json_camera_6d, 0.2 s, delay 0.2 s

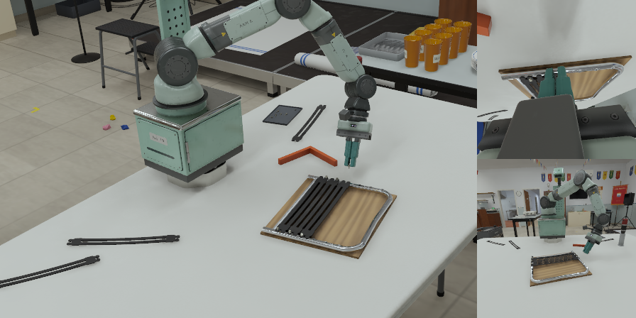R 329 10 1931, -13 99 1, 92 13 -38, 6. Camera 1006, -8 -88 -47
{"arm": {"position": [0.329, 0.010, 1.931], "rotation": [0.374, 0.040, 0.927, 0.918, 0.127, -0.376], "gripper": 0.006}}

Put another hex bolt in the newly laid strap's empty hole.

{"arm": {"position": [0.333, 0.036, 1.909], "rotation": [0.435, 0.162, 0.886, 0.872, 0.168, -0.459], "gripper": 0.004}}
